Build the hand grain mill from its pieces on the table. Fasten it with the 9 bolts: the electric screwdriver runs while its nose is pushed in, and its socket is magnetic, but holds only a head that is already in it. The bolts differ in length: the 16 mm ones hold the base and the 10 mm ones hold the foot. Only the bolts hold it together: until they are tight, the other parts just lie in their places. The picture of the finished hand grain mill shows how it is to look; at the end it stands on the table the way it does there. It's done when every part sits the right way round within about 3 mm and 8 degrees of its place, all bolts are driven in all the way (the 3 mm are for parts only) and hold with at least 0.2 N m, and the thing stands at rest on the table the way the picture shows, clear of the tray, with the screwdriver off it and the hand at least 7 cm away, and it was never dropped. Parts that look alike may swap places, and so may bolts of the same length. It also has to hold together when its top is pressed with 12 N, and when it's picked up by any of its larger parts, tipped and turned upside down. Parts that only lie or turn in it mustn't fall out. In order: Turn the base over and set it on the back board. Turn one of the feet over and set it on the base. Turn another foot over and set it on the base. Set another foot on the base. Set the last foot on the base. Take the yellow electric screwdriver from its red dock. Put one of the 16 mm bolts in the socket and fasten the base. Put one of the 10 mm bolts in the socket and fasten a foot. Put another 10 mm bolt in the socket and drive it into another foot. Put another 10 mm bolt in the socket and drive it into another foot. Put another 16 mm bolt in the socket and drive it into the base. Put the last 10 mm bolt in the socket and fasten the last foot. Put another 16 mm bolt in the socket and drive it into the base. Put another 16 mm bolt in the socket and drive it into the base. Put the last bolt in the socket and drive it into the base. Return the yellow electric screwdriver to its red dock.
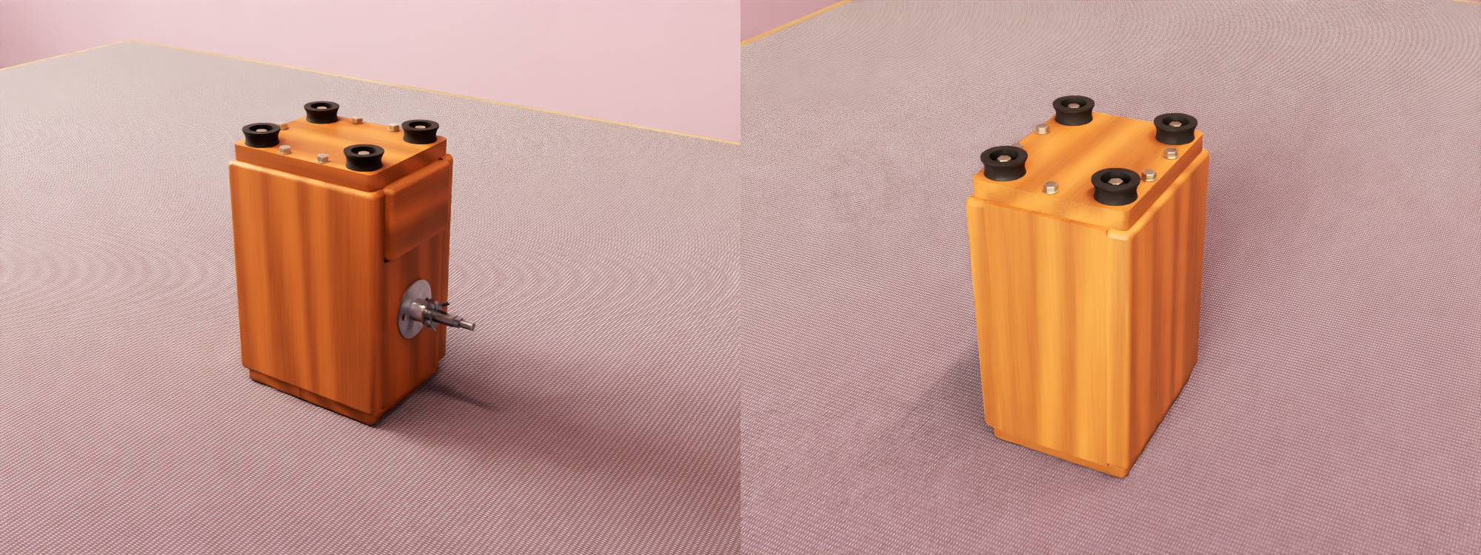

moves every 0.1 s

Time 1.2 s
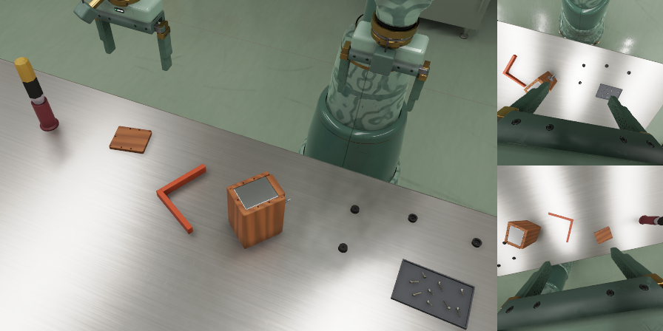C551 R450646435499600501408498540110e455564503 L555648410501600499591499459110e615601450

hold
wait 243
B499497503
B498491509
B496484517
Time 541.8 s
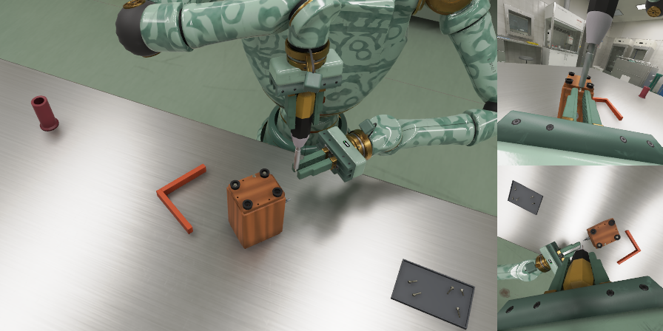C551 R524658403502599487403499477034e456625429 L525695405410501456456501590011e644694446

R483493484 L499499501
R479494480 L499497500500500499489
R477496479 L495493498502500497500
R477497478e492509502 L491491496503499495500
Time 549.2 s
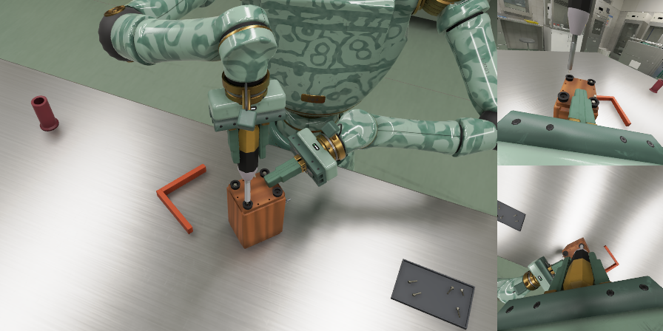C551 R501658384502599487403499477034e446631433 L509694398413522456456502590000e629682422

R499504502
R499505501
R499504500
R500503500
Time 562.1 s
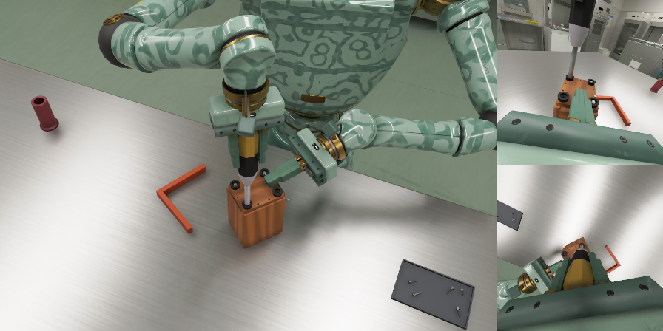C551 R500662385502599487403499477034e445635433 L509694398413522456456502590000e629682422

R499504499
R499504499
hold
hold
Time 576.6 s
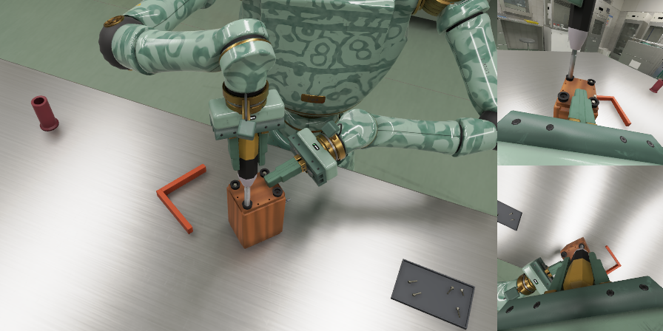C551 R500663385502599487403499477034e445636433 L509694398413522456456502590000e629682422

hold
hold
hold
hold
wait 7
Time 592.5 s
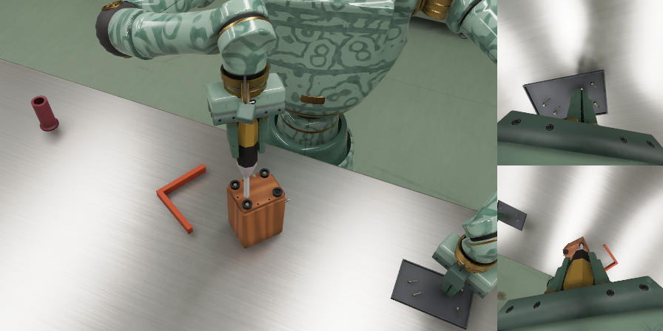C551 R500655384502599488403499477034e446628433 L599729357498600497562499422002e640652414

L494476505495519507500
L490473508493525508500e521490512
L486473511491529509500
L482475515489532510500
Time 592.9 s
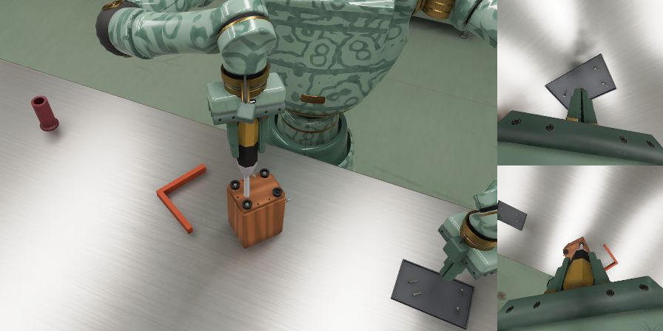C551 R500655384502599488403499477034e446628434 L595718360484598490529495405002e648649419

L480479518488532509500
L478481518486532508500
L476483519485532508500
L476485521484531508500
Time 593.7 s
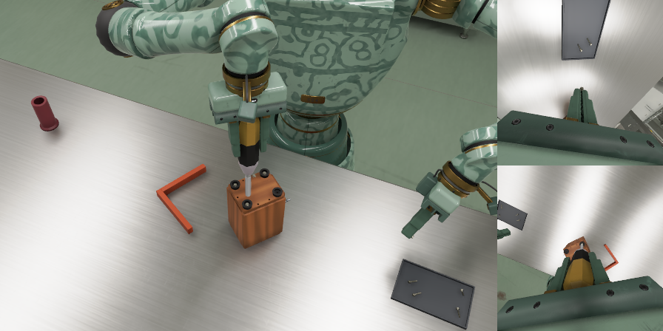C551 R501655385502599487403499477034e446628433 L575706377450583475452449429002e662651431

R513496510 L474490523476527503500
R517496514e506497497 L474491522475526503500
R521496517 L473491521474525503500
R524497518 L473492521473523502500
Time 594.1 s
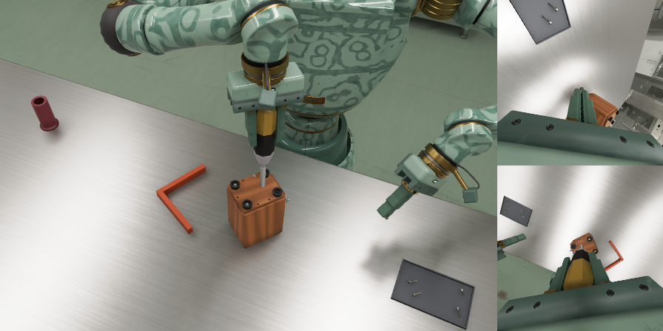C551 R509654390502599487403499477034e449627432 L565702386436570468435429473002e664654434

R526496519 L473492521472522502500
R526497520 L472492521472521501500
R525498520 L472492521470520500500
R524500518 L471493520469519500500
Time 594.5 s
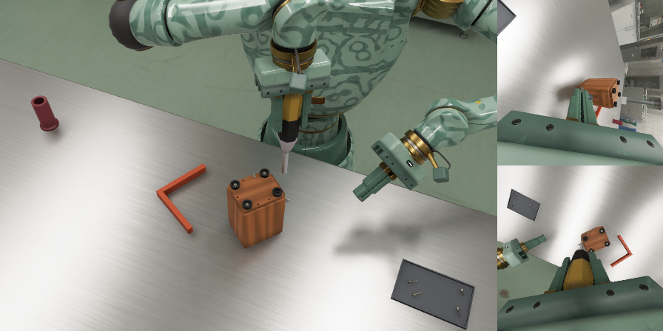C551 R520653398502599487403499477034e453622431 L553700395425555463435428524002e663660436

R521501516 L471493520468517500500
R517502513 L472493519468515499500
R511501509e508503497 L471493518467514499500
R506501506 L470494516466512499500
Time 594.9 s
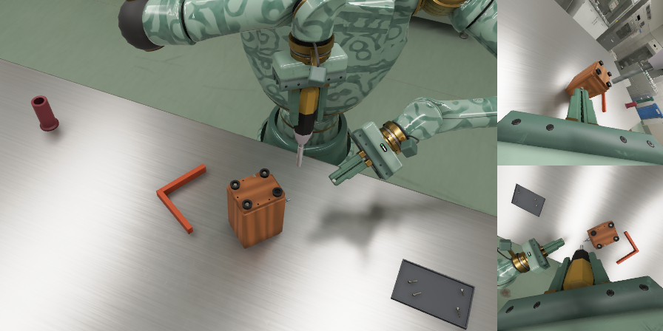C551 R526654402502599487403499477034e458622429 L541697402417537459445450567002e659670436

R503500503 L469495513465511499500
L469496510466509498500
L471495507469507498500
L476496505475505499500
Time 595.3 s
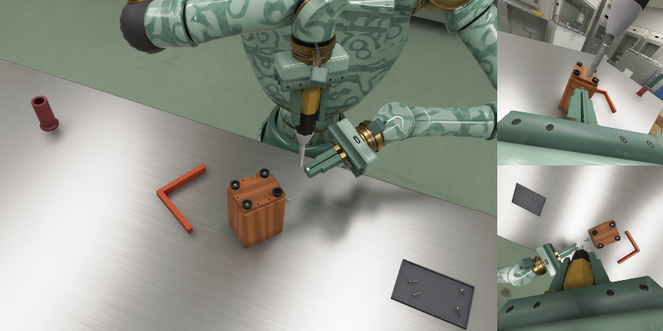C551 R527655403502599487403499477034e458622429 L529695405412519456454488588002e650682437

L483497502482503499500
L490498500489502499500
L496498500495501500500
hold
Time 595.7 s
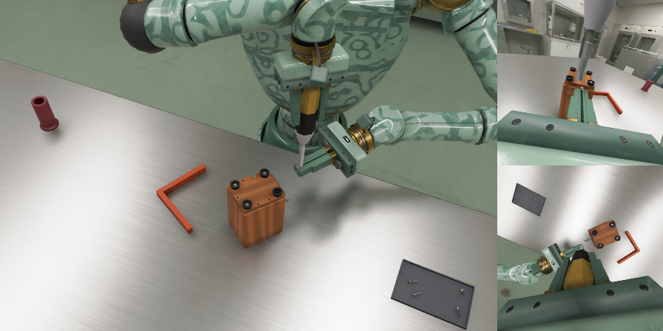C551 R527655403502599487403499477034e458622429 L525695405411513456456501590002e646686437

hold
L500500501500500500500
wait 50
R500499503
R499500505
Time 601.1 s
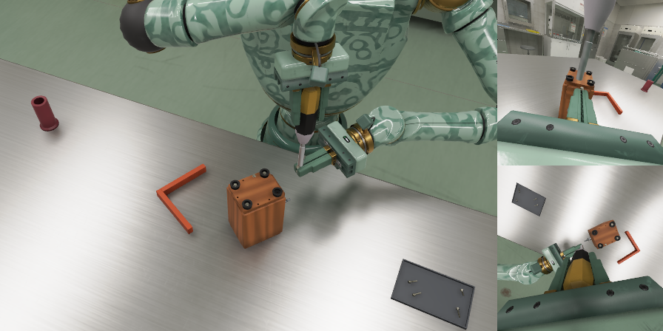C551 R527655403502599487403499477034e458622429 L525695405411513456456500590002e646686437

R498503506
R498506506
R499506504
R499504502
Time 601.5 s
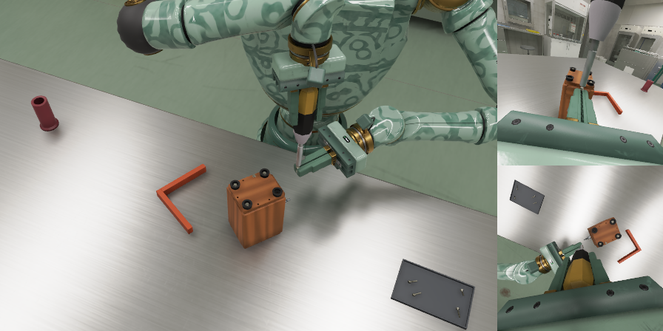C551 R526658405502599487403499477034e457624429 L525695405411513456456500590002e646686437

R500503501
R500503501
R500504501
R500506501
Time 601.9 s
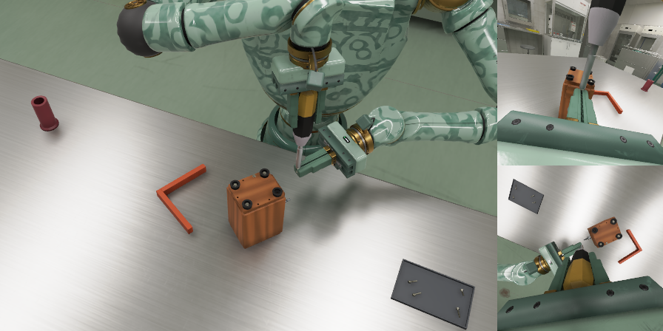C551 R526659405502599487403499477034e456625429 L525695405411514456456500590002e646686437

R500506500 L500496500499500501500
L500496500498500503500
R500503501 L499495500496500506500
L498496501496500508500
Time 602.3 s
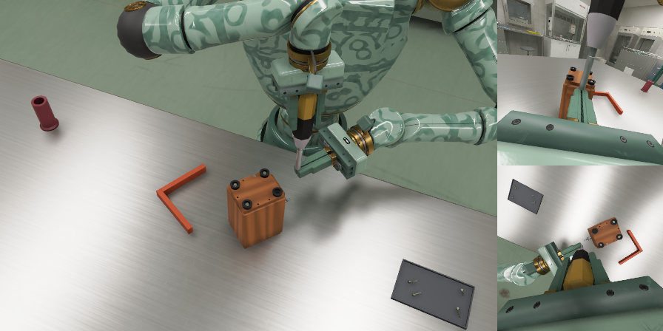C551 R526660405502599487403499476034e456626429 L525695405411510456456501590002e646688439

L498497501496500507500
R500502501 L499497500497500506500
R500501501 L500498500498500504500
R500499501
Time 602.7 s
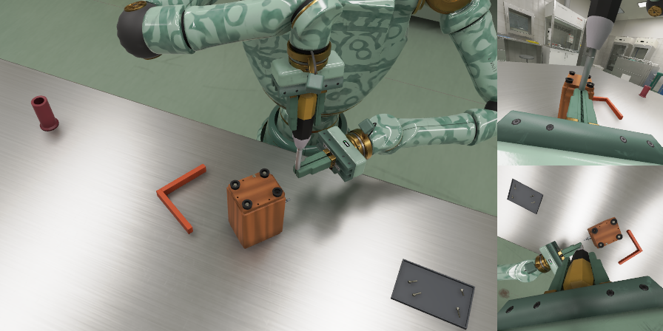C551 R526660405502599487403499476034e456626429 L525695405410502456456501590002e645693445

R500498501
R501497501
L500498501
hold
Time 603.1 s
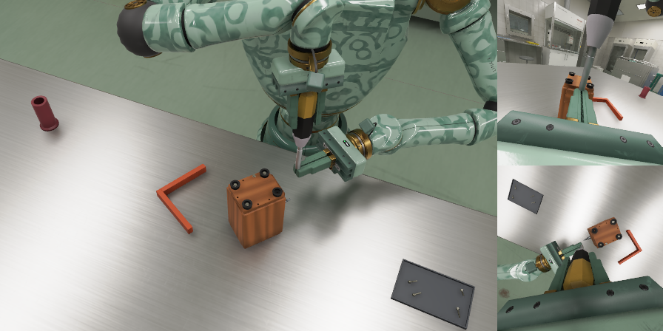C551 R526659405502599487403499476034e457625429 L525695405410501456456501590002e645694446

R500499501
hold
hold
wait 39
L500500500500500500514
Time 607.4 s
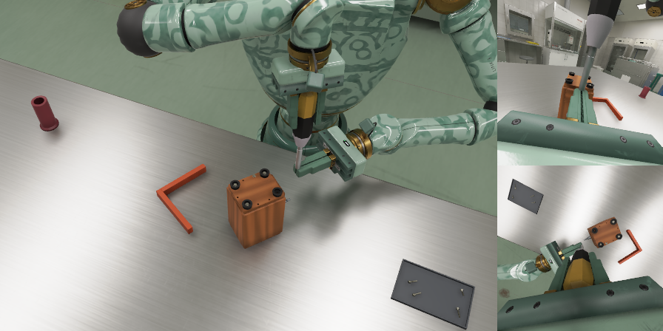C551 R526659405502599487403499477034e456625429 L525695405410501456456501590002e645693446

L500500500500500500509
hold
hold
R500497501
R499497501
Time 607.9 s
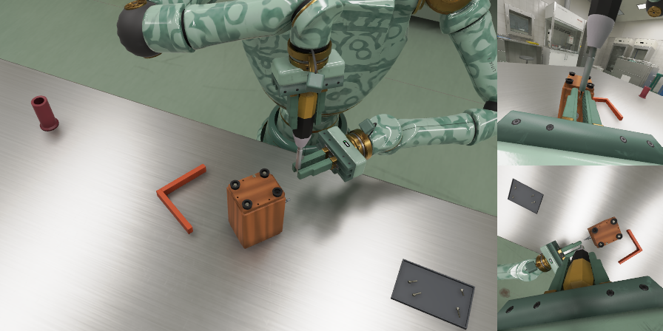C551 R526660405502599487403499477034e456625429 L525695405410501456456501590011e645694446

R497495500
R492492500
R486490498 L500499501
R479490497 L499498501
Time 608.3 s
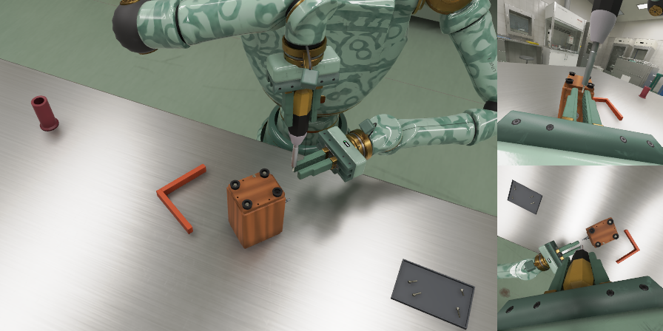C551 R523657404502599487403499477034e454624431 L525695405410501456456501590011e645694446

R474492495 L497495499501500498489
R472494495e480504508 L493492497502500496500
R472496494 L488490494503500494500
R473498494 L482492491504500492500
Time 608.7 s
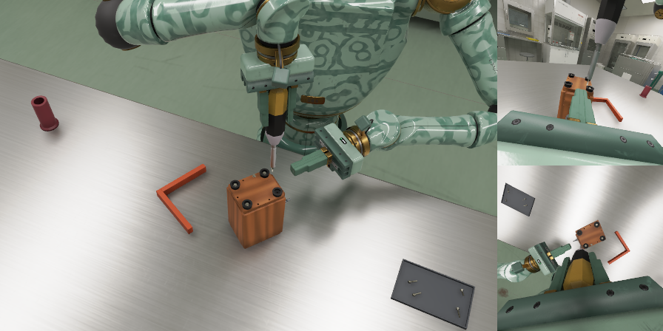C551 R512656402502599488403499477034e446625434 L522692404410507456456500590000e643690437

R474498494 L479494489504500491500
R474500494 L478499490505500490500
R478500494 L479503491505500490500
R485500495 L483506492504500492500
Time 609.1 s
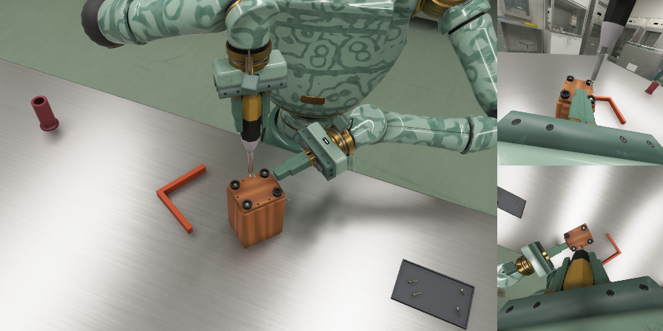C551 R501656399502599487403499477034e439627438 L513692399412521457456501590000e633681423

R492499498 L489507495502500495500
L495508498501500497500
R500498501 L498508500
L500509500
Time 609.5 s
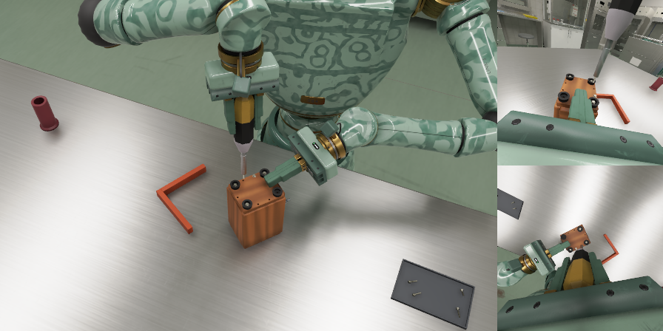C551 R499656399502599487403499477034e438627439 L510694398413526457456501590000e629680420

L500512501
L501514501
L501515501
hold
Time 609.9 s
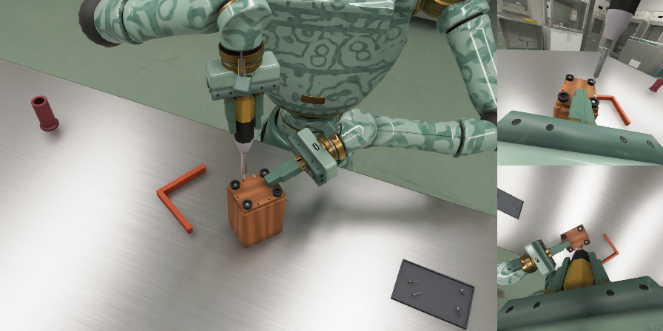C551 R499656399502599487403499477034e438627439 L509694398413523457456502590000e630681422

hold
hold
hold
hold
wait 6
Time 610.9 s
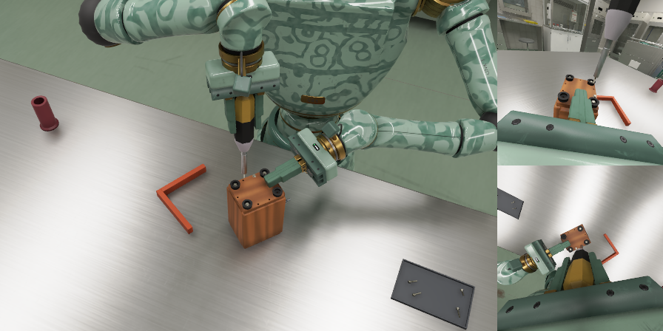C551 R499656399502599487403499477034e438627439 L509694398413522457456502590000e630682422

hold
hold
hold
hold
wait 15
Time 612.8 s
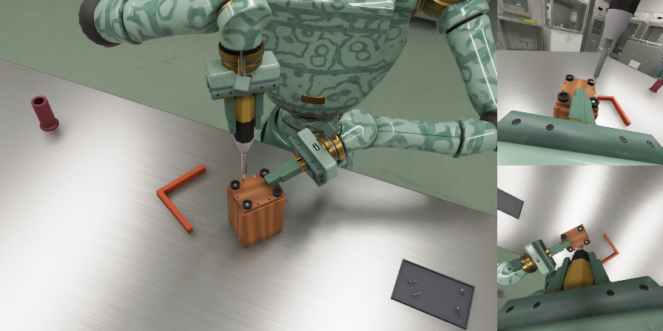C551 R499656399502599487403499477034e438627439 L509694398413522457456502590000e630682422

hold
hold
hold
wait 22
R499501501
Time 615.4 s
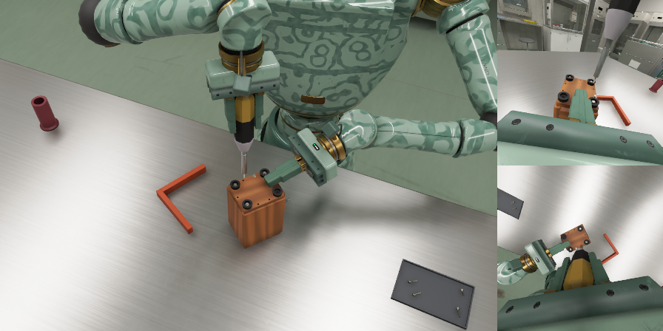C551 R499656399502599487403499477034e438627439 L509694398413522457456502590000e630682422

R498502502
R498505502
R499507502
R499507501
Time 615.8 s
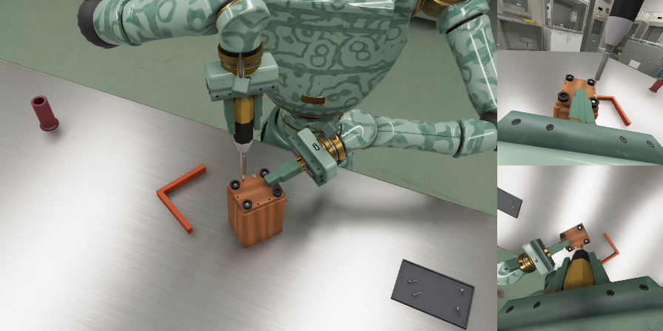C551 R499658400502599487403499477034e437629440 L509694398413522457456502590000e630682422

R499504499e500507499
R499502499
R500503500
hold
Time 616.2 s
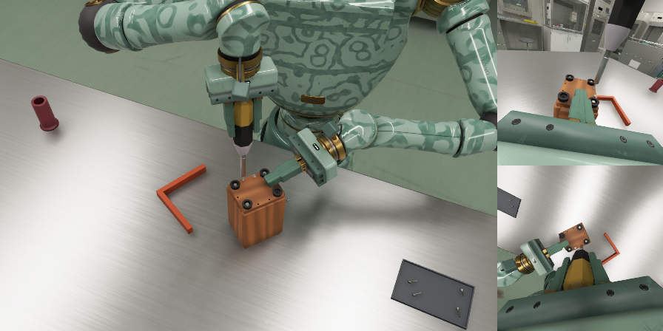C551 R499660400502599487403499477034e437631439 L509694398413522457456502590000e630682422

R500501499
hold
R499500499
hold
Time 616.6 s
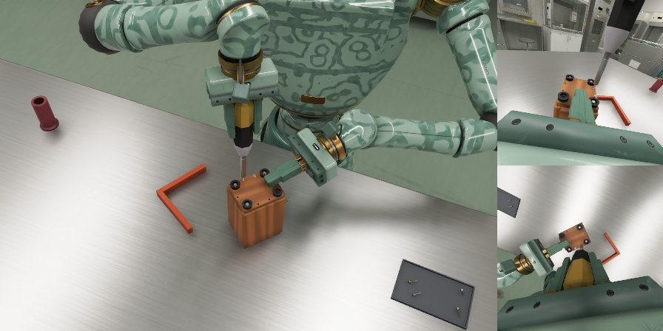C551 R499660400502599487403499477034e437631439 L509694398413522457456502590000e630682422

hold
hold
hold
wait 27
R500500499
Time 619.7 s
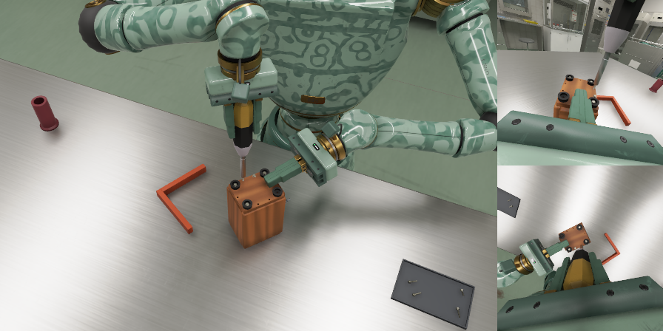C551 R499660400502599487403499477034e436631439 L509694398413522457456502590000e630682422

R500501499
R500503500
R499504500
R499504499
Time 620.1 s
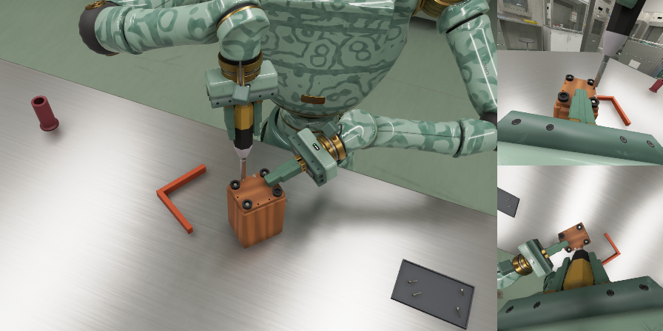C551 R499662400502599487403499477034e436632439 L509694398413522457456502590000e630682422

R499504499
R500503499
R499504499
R499505499
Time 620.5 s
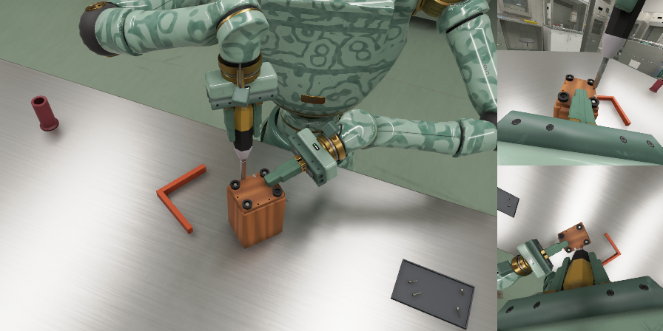C551 R499663400502599487403499477034e436633439 L509694398413522457456502590000e630682422

hold
R500504499
hold
hold
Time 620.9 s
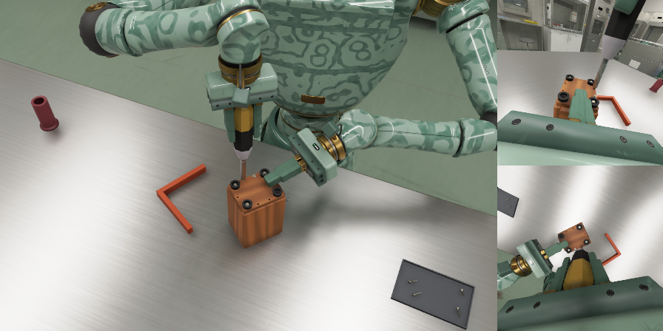C551 R499663400502599487403498477034e436633439 L509694398413522457456502590000e630682422

hold
hold
hold
hold
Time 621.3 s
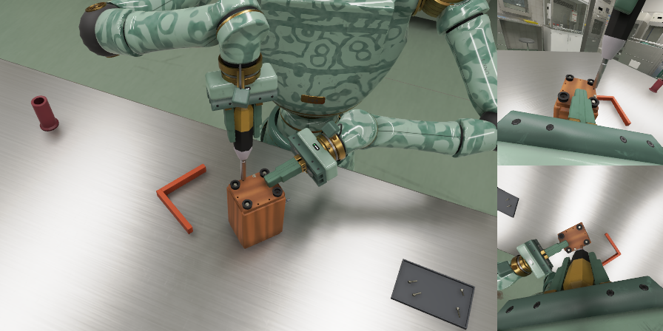C551 R499663400502599487403499477034e436633439 L509694398413522457456502590000e630682422

R499504499
hold
hold
hold
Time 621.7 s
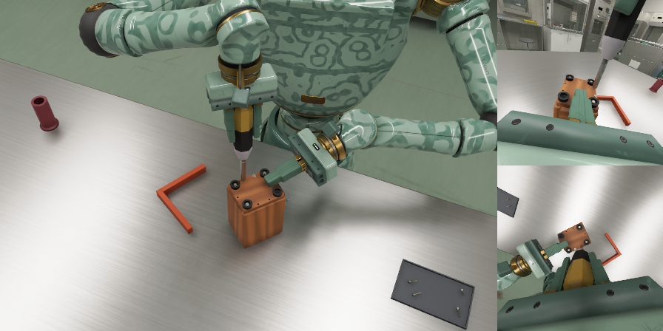C551 R499663400502599487403499477034e436634439 L510694398413522457456502590000e630682422

hold
R499504499
hold
hold
